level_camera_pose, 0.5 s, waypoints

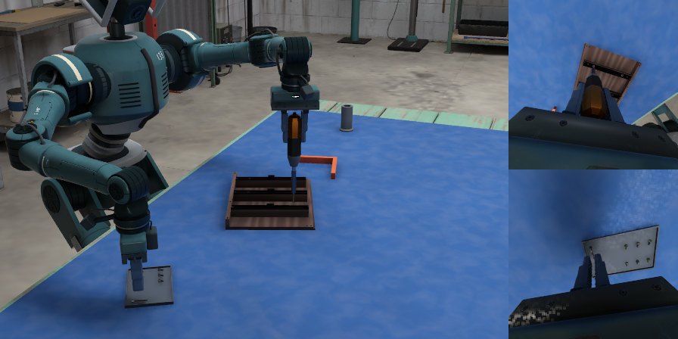R -240 701 1177, 1 100 0, -16 0 99, 8. L 88 530 1553, -1 100 1, -100 -1 -4, 32. Base. Camera 747, -1 37 93, 100 1 0
R440675544501600500484500599008 L522633638499600501400499496032 B500500500

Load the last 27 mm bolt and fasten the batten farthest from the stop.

R440679545501600500484500599009 L522634638499600501400499496000
